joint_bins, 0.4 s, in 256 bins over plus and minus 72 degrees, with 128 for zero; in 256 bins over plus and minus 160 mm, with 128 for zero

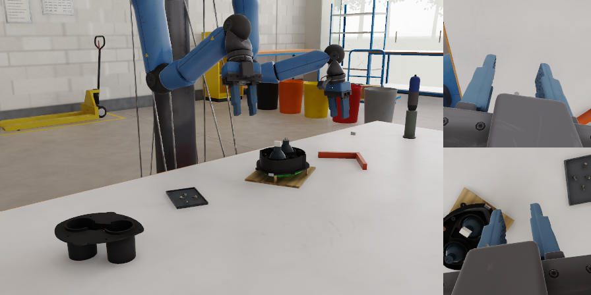R joints -14 2 122 -17 -105 27, 484 -179 206, 35 -19 -92, -35 -93 6, 32. L joints 36 -6 113 -4 -99 41, 348 432 103, 7 15 -99, 98 -20 4, 50. Torso joints 725. Base. Camera 1272 -910 389, -75 62 -25, 64 77 -1

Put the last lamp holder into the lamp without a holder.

128 128 128 128 128 128 88 142 131 123 124 137 110 136 128 128 128 128
